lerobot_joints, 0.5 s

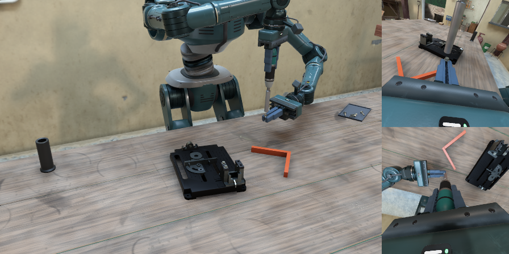R joints 96 9 -81 91 -84 100 53, 415 34 294, 1 1 -100, 50 -87 0, 30. L joints 22 47 -55 104 -47 28 -93, 409 44 107, 26 -95 -17, -97 -26 0, 4. Torso joints 396. Base. Camera 1364 -634 655, -82 34 -45, 38 92 0
{"right_j1.pos": 96.3, "right_j2.pos": 8.8, "right_j3.pos": -80.8, "right_j4.pos": 90.8, "right_j5.pos": -83.9, "right_j6.pos": 99.6, "right_j7.pos": 53.1, "right_grip.pos": 27, "left_j1.pos": 22.0, "left_j2.pos": 47.1, "left_j3.pos": -54.6, "left_j4.pos": 104.2, "left_j5.pos": -47.1, "left_j6.pos": 27.9, "left_j7.pos": -92.6, "left_grip.pos": 3, "t1.pos": 395.9, "forward.pos": 0.0, "left.pos": 0.0, "turn_left.pos": 0.0}

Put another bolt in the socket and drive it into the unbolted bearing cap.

{"right_j1.pos": 95.3, "right_j2.pos": 9.0, "right_j3.pos": -81.5, "right_j4.pos": 91.9, "right_j5.pos": -84.7, "right_j6.pos": 98.7, "right_j7.pos": 53.7, "right_grip.pos": 0, "left_j1.pos": 22.0, "left_j2.pos": 47.2, "left_j3.pos": -54.6, "left_j4.pos": 104.2, "left_j5.pos": -47.1, "left_j6.pos": 27.9, "left_j7.pos": -92.6, "left_grip.pos": 0, "t1.pos": 396.0, "forward.pos": 0.0, "left.pos": -0.2, "turn_left.pos": 0.0}
